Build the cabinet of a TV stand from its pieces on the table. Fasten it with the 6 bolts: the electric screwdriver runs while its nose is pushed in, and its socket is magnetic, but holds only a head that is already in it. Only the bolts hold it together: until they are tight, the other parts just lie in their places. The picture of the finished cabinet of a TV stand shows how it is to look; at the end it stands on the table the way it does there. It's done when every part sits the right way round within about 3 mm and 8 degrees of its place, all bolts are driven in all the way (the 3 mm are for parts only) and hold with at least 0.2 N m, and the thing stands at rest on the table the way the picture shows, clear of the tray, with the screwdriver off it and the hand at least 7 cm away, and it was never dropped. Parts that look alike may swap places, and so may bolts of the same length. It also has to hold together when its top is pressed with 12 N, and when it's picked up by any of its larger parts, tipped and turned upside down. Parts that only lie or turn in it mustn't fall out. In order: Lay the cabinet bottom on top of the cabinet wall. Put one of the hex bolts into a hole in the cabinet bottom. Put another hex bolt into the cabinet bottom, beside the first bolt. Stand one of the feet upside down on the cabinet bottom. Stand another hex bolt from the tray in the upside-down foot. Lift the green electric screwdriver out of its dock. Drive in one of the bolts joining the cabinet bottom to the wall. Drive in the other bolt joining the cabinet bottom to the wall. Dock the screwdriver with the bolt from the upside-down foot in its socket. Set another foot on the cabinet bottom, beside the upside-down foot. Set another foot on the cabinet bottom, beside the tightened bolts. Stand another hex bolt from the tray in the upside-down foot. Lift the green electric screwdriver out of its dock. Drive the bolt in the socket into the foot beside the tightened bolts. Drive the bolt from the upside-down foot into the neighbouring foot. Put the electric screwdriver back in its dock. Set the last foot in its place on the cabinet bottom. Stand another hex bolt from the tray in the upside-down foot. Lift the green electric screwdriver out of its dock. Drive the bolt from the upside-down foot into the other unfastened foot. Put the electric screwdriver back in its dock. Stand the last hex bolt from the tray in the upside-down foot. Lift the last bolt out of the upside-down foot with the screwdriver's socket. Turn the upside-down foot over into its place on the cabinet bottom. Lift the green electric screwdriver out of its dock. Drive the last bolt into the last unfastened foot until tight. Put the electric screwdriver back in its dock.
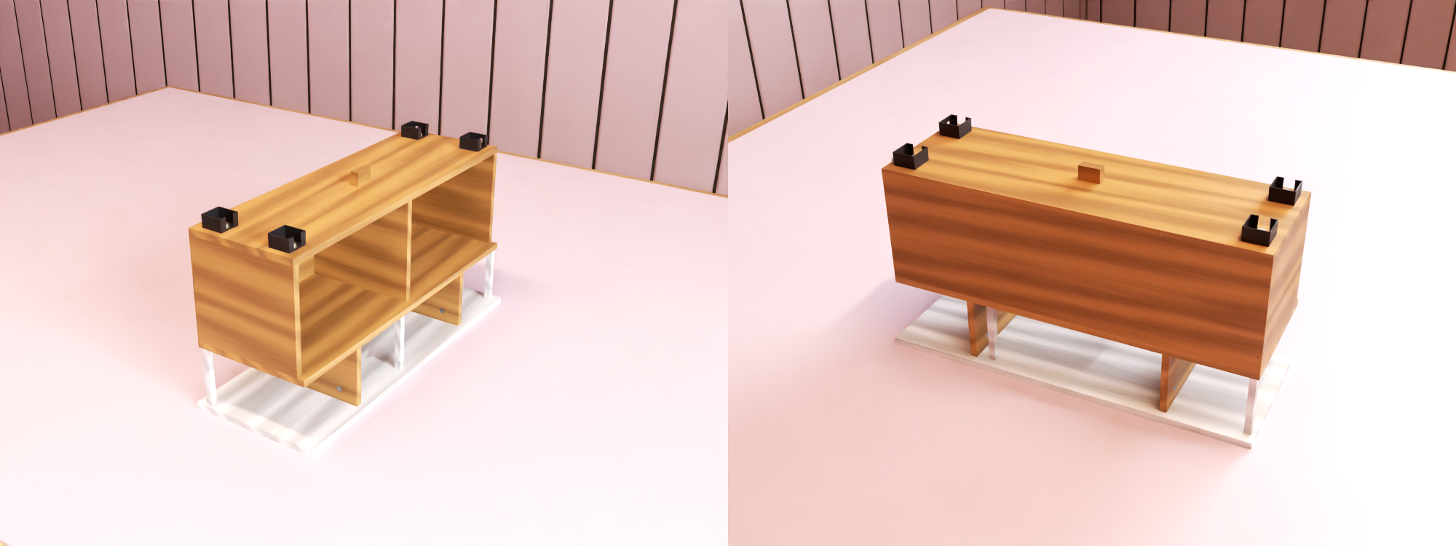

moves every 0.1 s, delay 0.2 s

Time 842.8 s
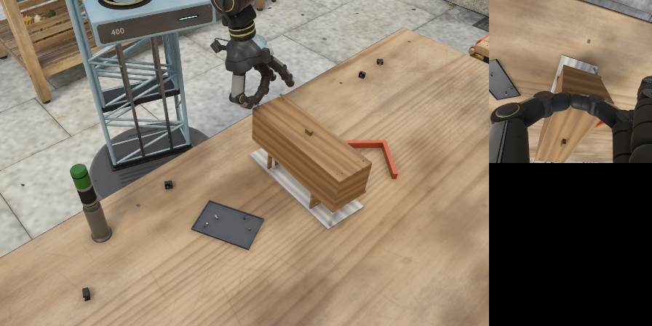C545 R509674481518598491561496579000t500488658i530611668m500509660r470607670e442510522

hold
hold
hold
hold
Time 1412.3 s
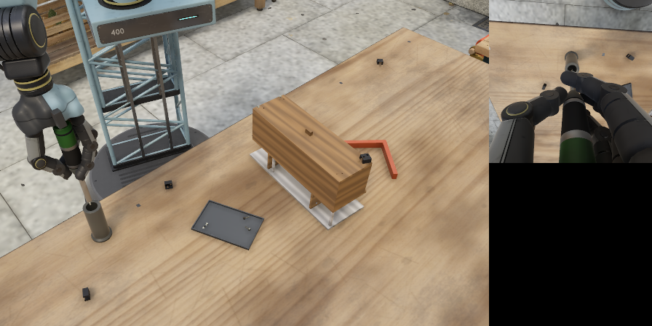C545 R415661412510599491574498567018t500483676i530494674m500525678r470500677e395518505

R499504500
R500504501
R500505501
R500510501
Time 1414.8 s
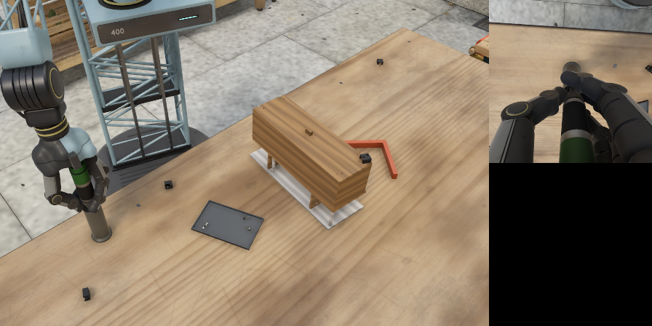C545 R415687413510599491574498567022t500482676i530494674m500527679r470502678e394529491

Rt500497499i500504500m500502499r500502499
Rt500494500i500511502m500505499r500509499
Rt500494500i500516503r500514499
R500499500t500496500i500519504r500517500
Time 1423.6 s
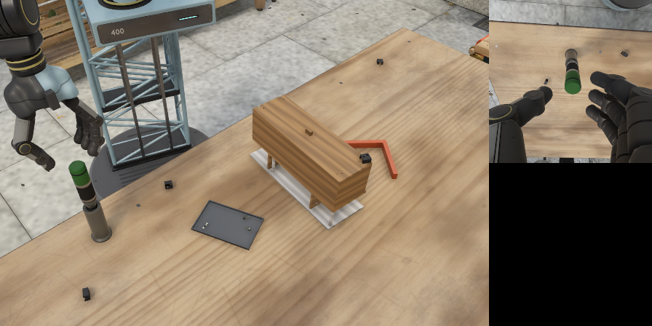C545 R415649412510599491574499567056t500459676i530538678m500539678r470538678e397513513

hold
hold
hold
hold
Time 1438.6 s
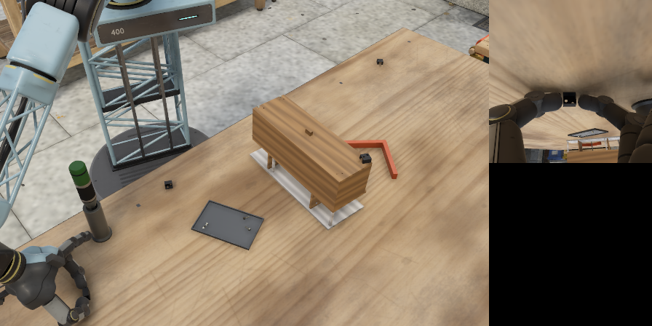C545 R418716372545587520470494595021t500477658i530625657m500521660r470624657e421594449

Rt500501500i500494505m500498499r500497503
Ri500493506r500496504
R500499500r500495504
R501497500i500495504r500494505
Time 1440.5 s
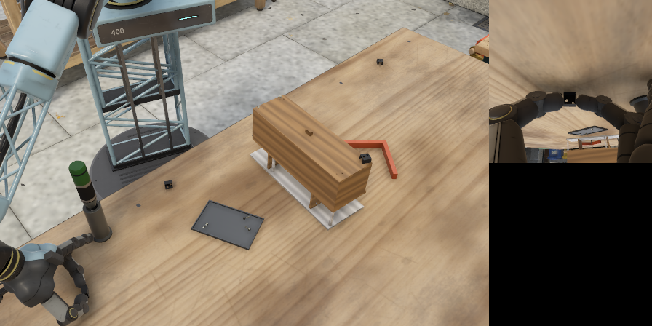C545 R418714371545587520470494595017t500479657i530616664m500518659r470616664e421593450

hold
hold
hold
hold
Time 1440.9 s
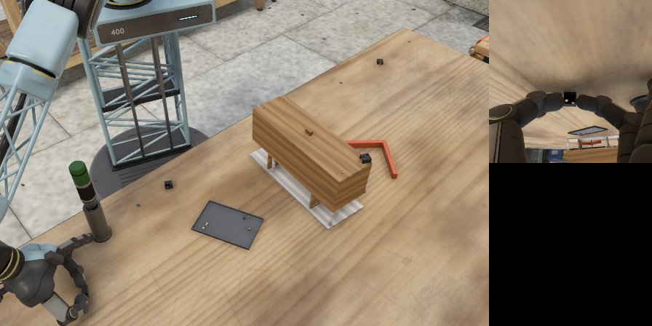C545 R418714371545587520470494595016t500479658i530616664m500519659r470616664e421593450

hold
hold
Rm500498500
hold
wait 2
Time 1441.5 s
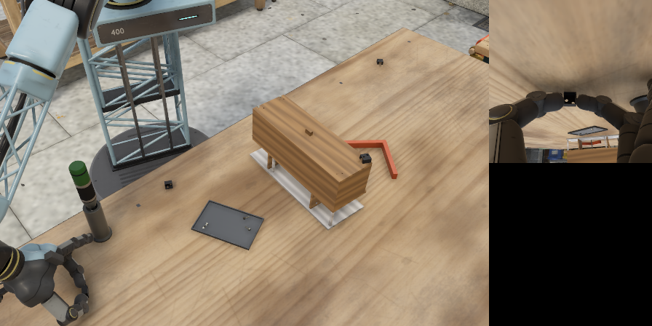C545 R418714371545587520470494595016t500479658i530616664m500518660r470616664e421593450

hold
hold
hold
Rm500498499
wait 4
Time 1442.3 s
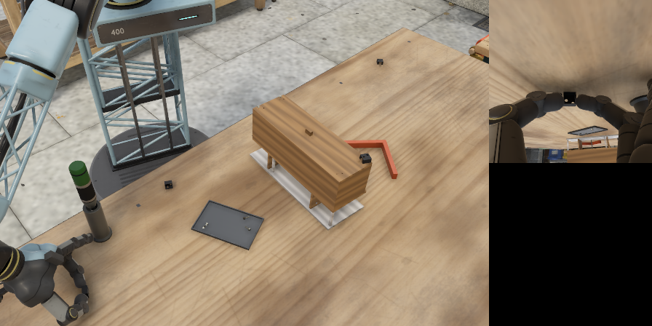C545 R418714371545587520470494595016t500479658i530616664m500518660r470616664e421593450

hold
hold
hold
hold
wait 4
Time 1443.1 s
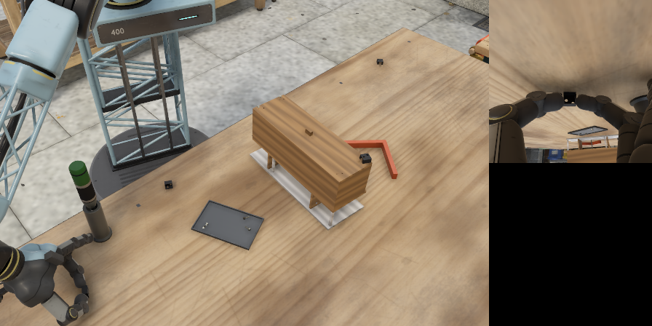C545 R418714371545587520470494595016t500479658i530616664m500518660r470616664e421593450

hold
hold
hold
hold
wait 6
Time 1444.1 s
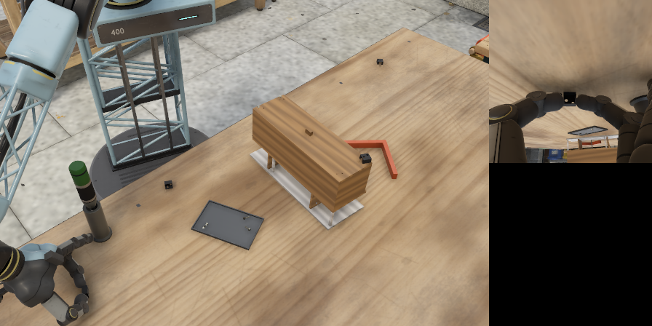C545 R418714371545587520470494595016t500479658i530616664m500518660r470616664e421593450

hold
R501494500
R501485501e506490503
R502472502499499500500
R504462503498498500500
R504455502497497500500
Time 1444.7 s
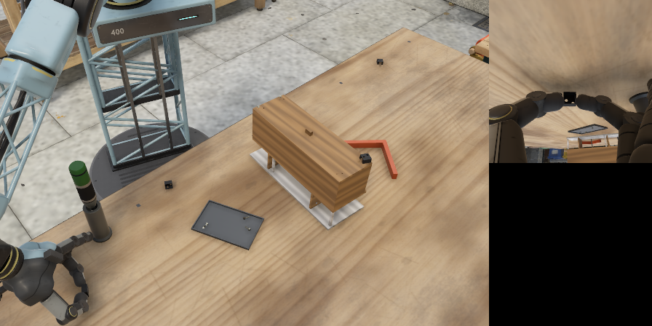C545 R418710372545587520469494595016t500479658i530616664m500518660r470616664e423588451

R504452503496496500500
R505451503495494500500
R504450503493492500500
R504450503492491500500
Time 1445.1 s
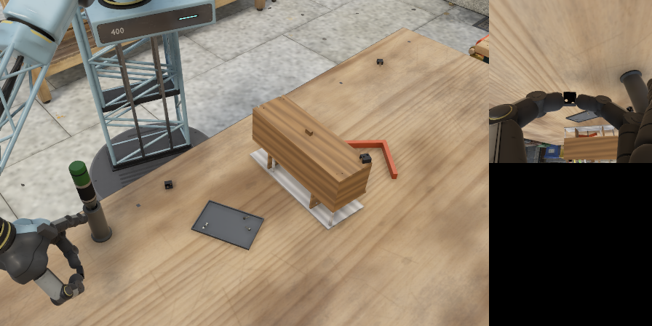C545 R420694373544588518466498594016t500479658i530616664m500518660r470616664e425577455

R504452503491490500500
R506454503490489500500e508467521
R506457503489488500500
R507458503489488500500
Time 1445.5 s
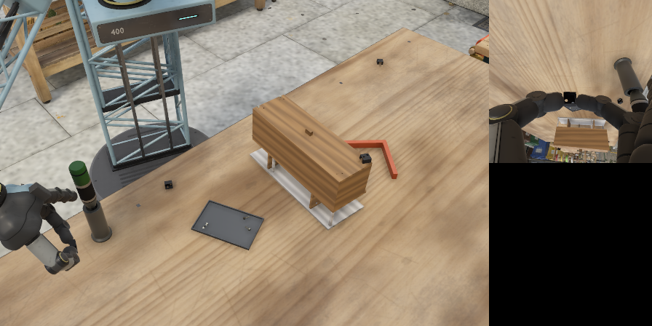C545 R421674374543590513455509589016t500479658i530616664m500518660r470616664e427561463

R508458504489488500500
R511460506489488500500
R513461508489489500500
R516462510489489500500
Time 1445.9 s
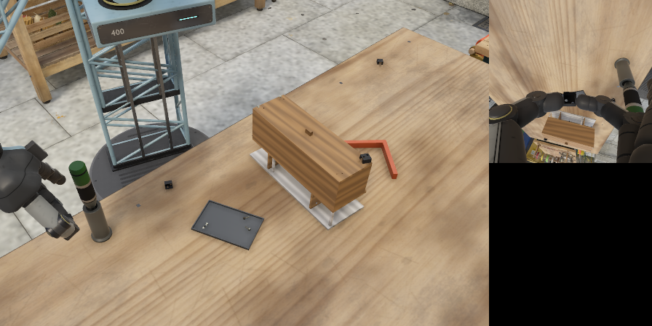C545 R425654375541591504439524576016t500479658i530616664m500518660r470616664e430544475

R519464511489488500500
R522467512489488500500
R524470514489488500500
R528473516489489500500
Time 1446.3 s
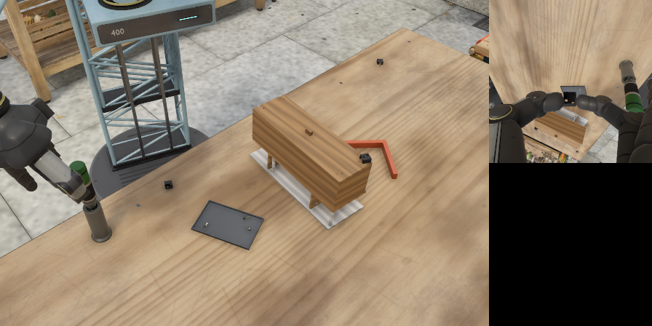C545 R432639379541591496428535559016t500479658i530616664m500518660r470616664e432531487

R532475517489489500500
R534479517489488499500
R533482518488488500500
R533484519488488500500
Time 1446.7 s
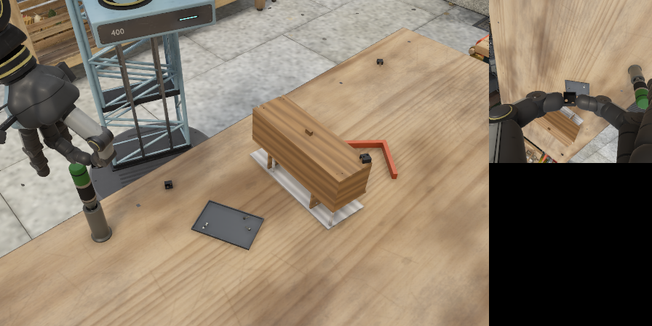C545 R444629385542590488419543540016t500479658i530616664m500518660r470616664e433521500

R535485519489488500500
R536488519489489499500
R536492519489489499500
R536493521488489500500
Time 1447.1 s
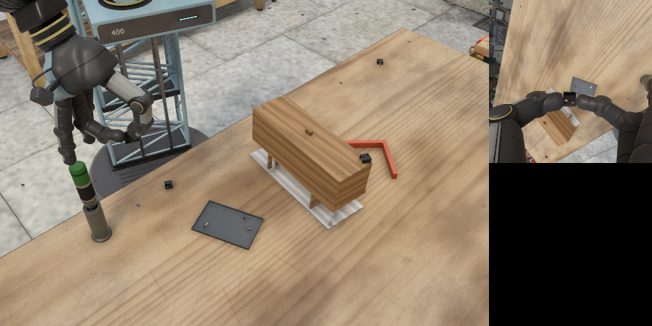C545 R458622392545587481414548518016t500479658i530616664m500518660r470616664e434513512

R536495521488488500500
R536496521489488500500
R536498520489488500500
R537499520489489499500
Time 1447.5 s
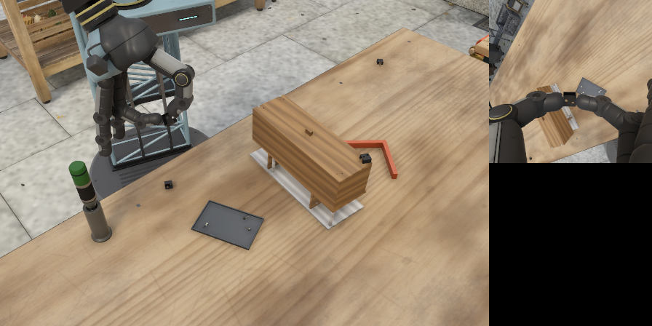C545 R473620400549583474413550495016t500479658i530616664m500518660r470616664e433509522

R537501520488489499500
R537502519488489499500e502495513
R537502519489488500500
R538503520489488500500
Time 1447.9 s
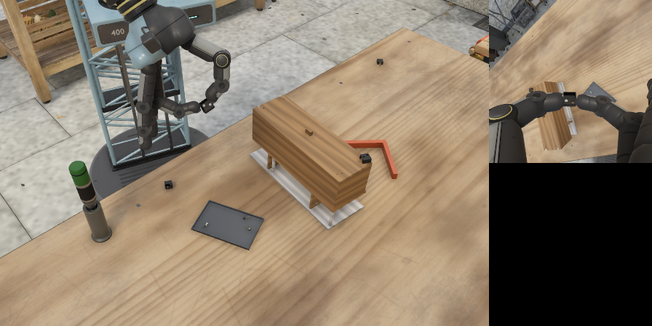C545 R488620408554578469416547473016t500479658i530616664m500518660r470616664e433506528

R537504520488488500500
R537505521488489499500
R537505521489489499500
R536507520489488499500
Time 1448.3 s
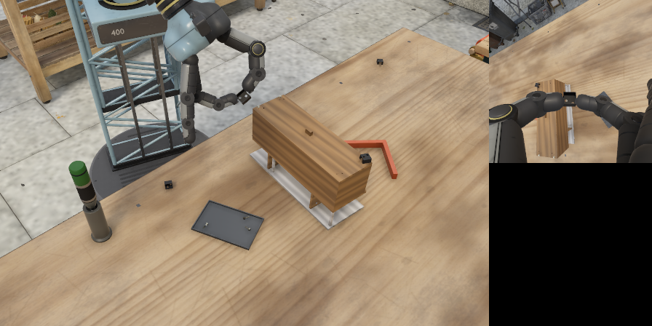C545 R504621416559573466422540452016t500479658i530616664m500518660r470616664e434505531

R535507520489488499500
R535509519488488499500
R536510518488488500500
R535513518488489500500
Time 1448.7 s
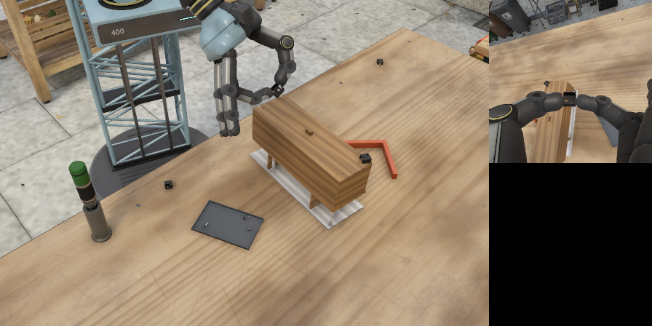C545 R518623423565568465431533436016t500479658i530616664m500518660r470616664e434506530

R534516518489489499500
R532520518489488499500
R530525516488488499500
R528531514489489499500
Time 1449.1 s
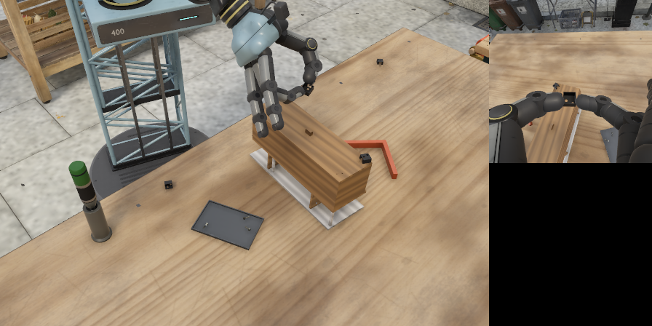C545 R534629432571562466444520419016t500479658i530616664m500518660r470616664e440508525

R523538511490490500500e532518479
R516543508490491500500
R511547506491491499500
R507548504493493499500
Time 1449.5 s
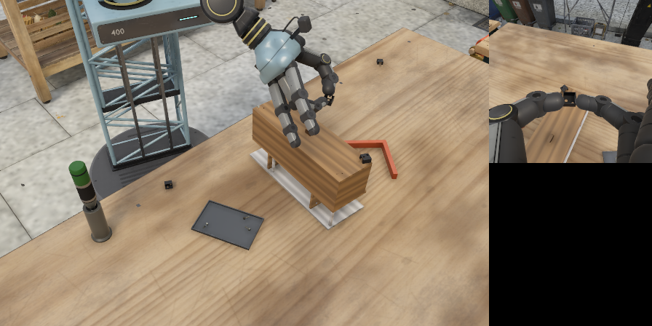C545 R544641436576557468456508411016t500479658i530616664m500518660r470616664e448513519

R506547504495495500500
R506543504497497500500
R505537504498498500500
R502530502
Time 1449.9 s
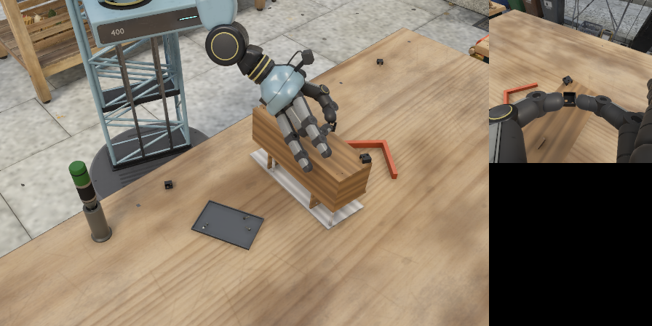C545 R548662439579554471466498406016t500479658i530616664m500518660r470616665e463526506

R501522502
R501513501
R500506500
hold
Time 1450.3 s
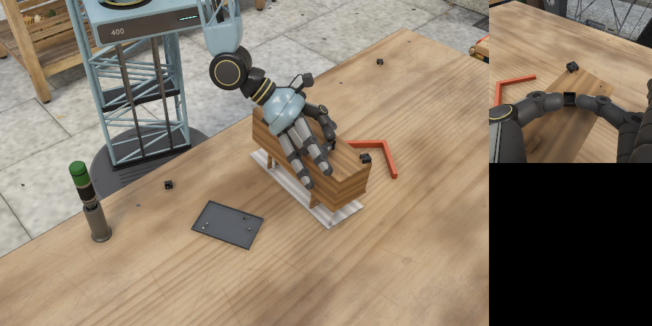C545 R550674440580553471468497405016t500479658i530616664m500518660r470616665e468533501

hold
R500500501499500500500
hold
hold
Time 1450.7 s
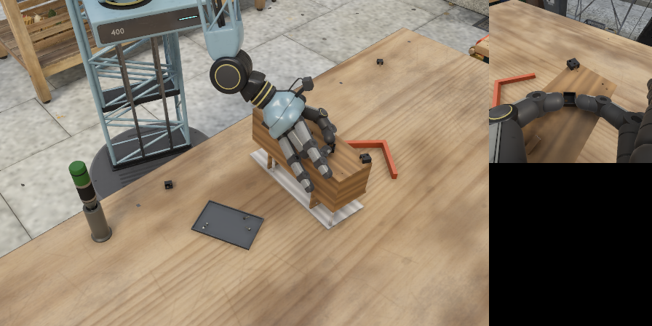C545 R549675440580553471467496406016t500479658i530616664m500518660r470616665e469533501

hold
hold
hold
hold
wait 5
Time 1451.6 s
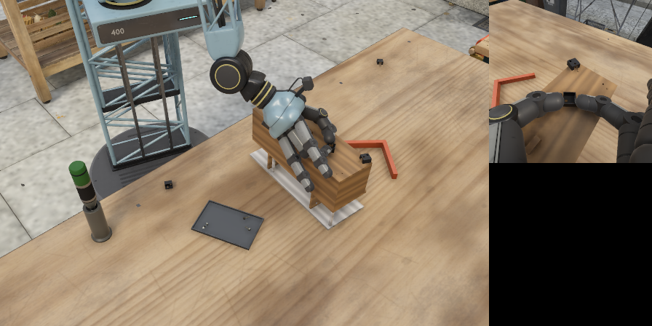C545 R550675440580553470467496406016t500479658i530616664m500518660r470616665e469533502

hold
hold
hold
hold
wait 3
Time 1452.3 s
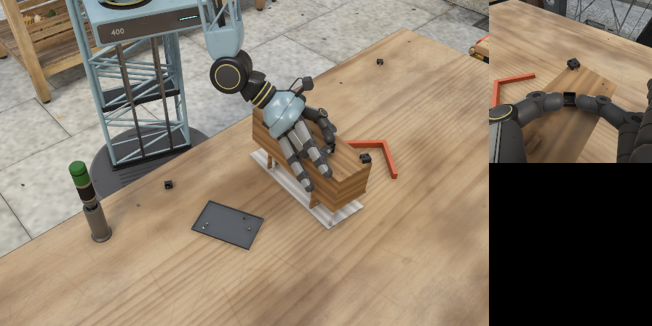C545 R550675440580553470467496406016t500479658i530616664m500518660r470616665e469533502

hold
hold
hold
hold
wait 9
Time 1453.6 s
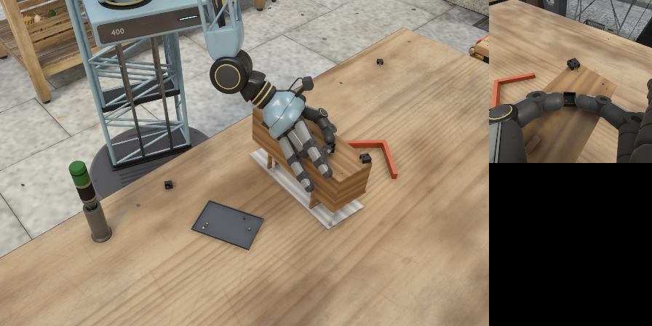C545 R550675440580553470467496406016t500479658i530616664m500518660r470616665e469533502

hold
hold
hold
hold
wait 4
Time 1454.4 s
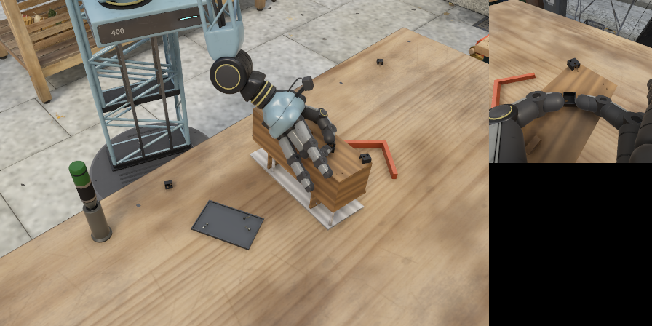C545 R550675440580553470467496406016t500479658i530616664m500518660r470616665e469533502

hold
hold
hold
hold
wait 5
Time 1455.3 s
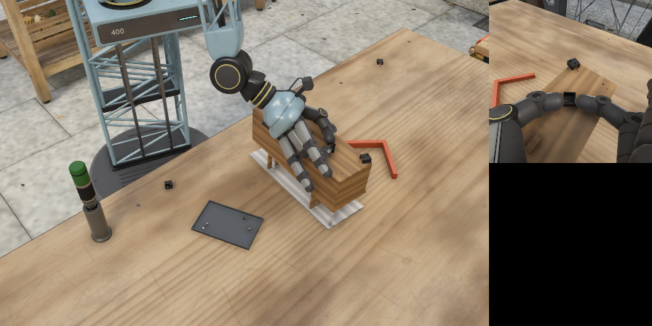C545 R550675440580553470467496406016t500479658i530616664m500518660r470616665e469533502

hold
hold
hold
hold
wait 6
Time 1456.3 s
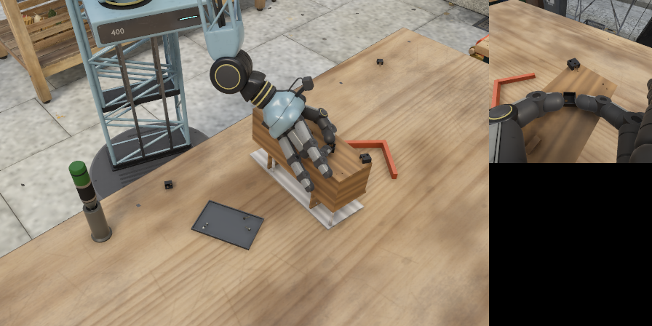C545 R550675440580553470467496406016t500479658i530616664m500518660r470616665e469533502

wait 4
R500502500
hold
hold
Rm500499500
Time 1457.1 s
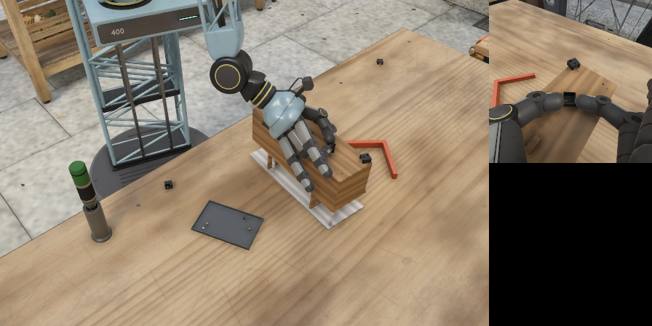C545 R550675440580553470467496406016t500479658i530616664m500518660r470616665e469533501

Rt500499500m500501500
hold
Rm500501500
Rt500498500m500501500
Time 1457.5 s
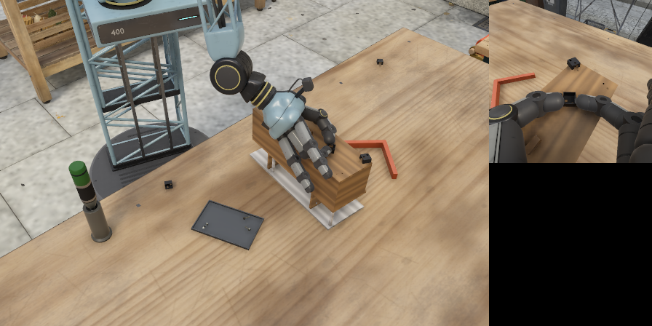C545 R550675440580553470467496406017t500478658i530616664m500518660r470616665e469533501

Rt500497500m500503500
Rt500496500i500502499m500504500r500502499
Rt500497500i500505496m500504500r500505496
Ri500506495r500506495
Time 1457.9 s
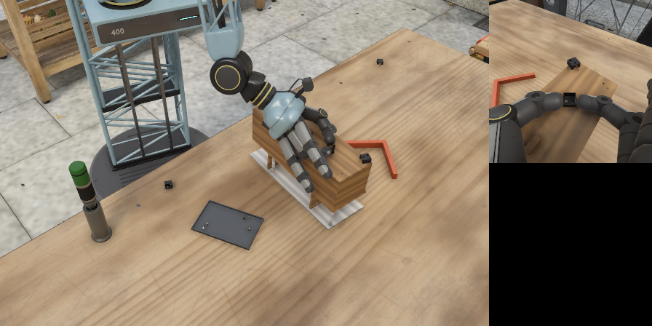C545 R550675440580553470467496406021t500476658i530616664m500520660r470616664e469533501

Ri500505496r500506495
R499499500i500503497r500505496
R498497500i500505496
R497495501i500503497
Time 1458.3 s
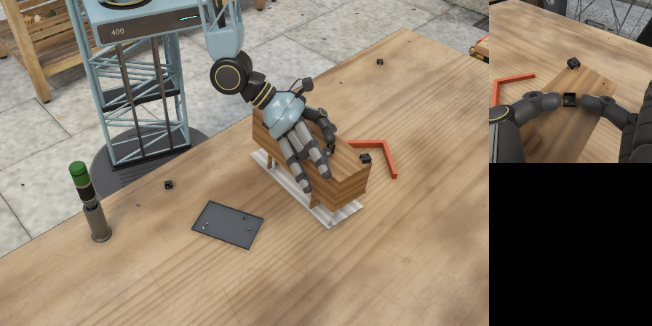C545 R550675440580553470467496406026t500474658i530621661m500523660r470622659e469533501

R497494501r500501499
hold
Ri500501499r500502498
R500500500
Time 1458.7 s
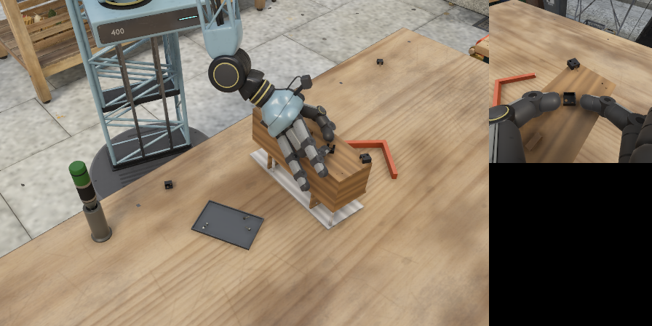C545 R549673440580553470467496406026t500474658i530624658m500523660r470623658e468532502

hold
hold
hold
hold
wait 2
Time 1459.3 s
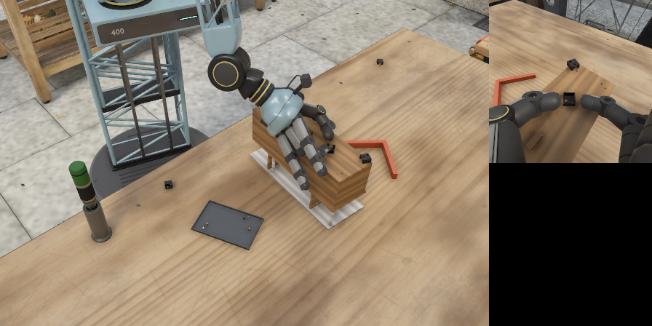C545 R548673440580553470467496406026t500474658i530625657m500523660r470623659e468532502

hold
hold
hold
hold
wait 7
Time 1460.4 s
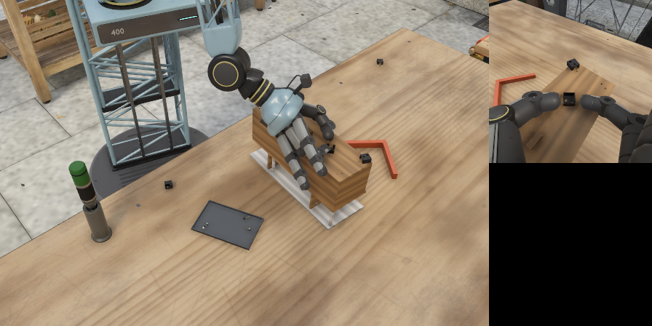C545 R548673440580553470467496406026t500474658i530625657m500523660r470623659e468532502

hold
hold
hold
hold
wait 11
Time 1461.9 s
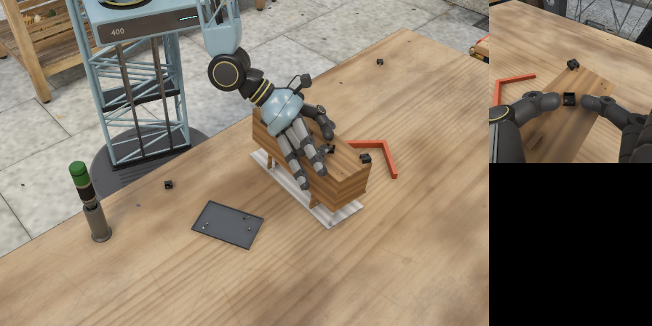C545 R548673440580553470467496406026t500474658i530625657m500523660r470623659e468532502

hold
hold
hold
hold
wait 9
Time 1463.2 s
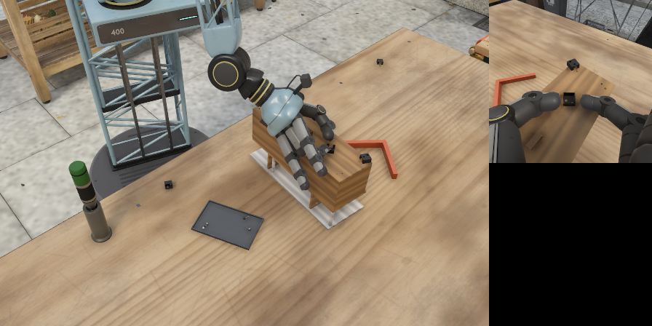C545 R548673440580553470467496406026t500474658i530625657m500523660r470623659e468532502

hold
hold
hold
hold
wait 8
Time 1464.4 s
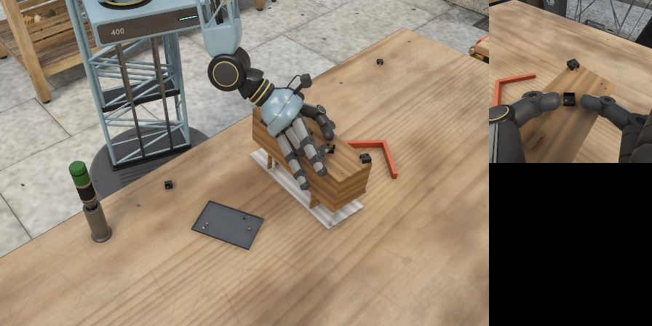C545 R548673440580553470467496406026t500474658i530625657m500523660r470623659e468532502

hold
R499498500502498499500
R497495500504496498500
R496493499507493498500
R497495498510490499500
R498497497512487500500e491507486
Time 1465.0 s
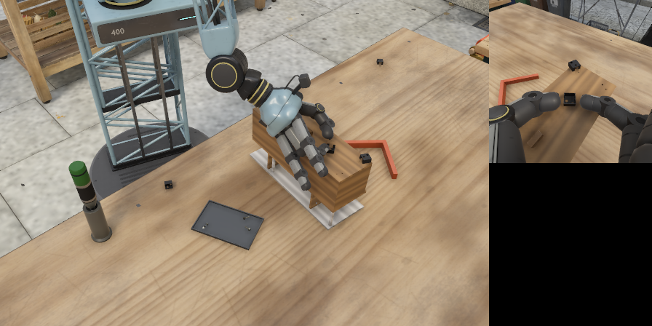C545 R548672440582553477472501404026t500474658i530625657m500524660r470623659e464532500

R498498497514486502500e504508492
R500497499514486505500e514509498
R501497499514486508500e519511500
R500498498513486512500r500503497
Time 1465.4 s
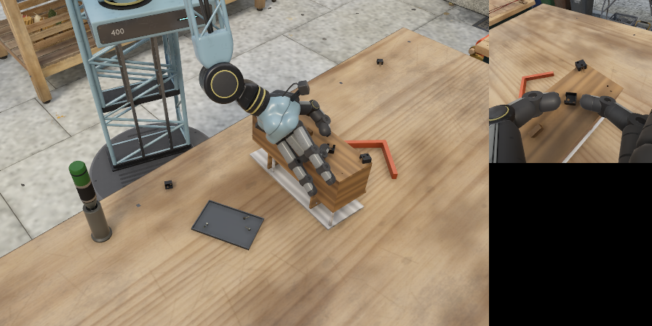C545 R547670440582557502489519402026t500474658i530625657m500524660r470623659e464534496

R501497498512486516500t500501500m500499500r500502498
R502496498510488521500
R503496499507490525500i500497503m500498499r500500499e534511515
R504498500503493528500i500494505r500499500
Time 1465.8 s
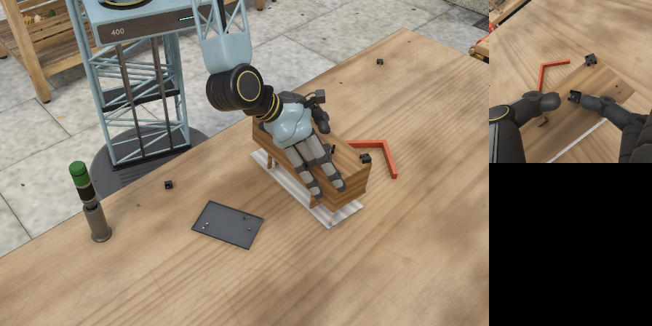C545 R547670440567570527501535406025t500474658i530625657m500523660r470622659e472539497

R504500501498496529500t500501500i500493506r500499501
R504501500492500528500i500495504m500499500
R504500502488502527500i500496503e532500536
R504500503485504524500m500499500r500501499
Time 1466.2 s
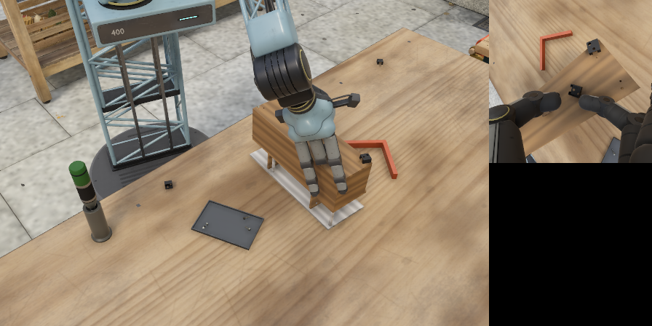C545 R547670439534589529492533406023t500475658i530619662m500522659r470618663e487542507

R503501502483506521500t500501500m500499500e526498541
R504502503482506517500i500499501e520497537
R503502503483506513500m500499500r500499500
R502505502488504508500t500501499r500498501
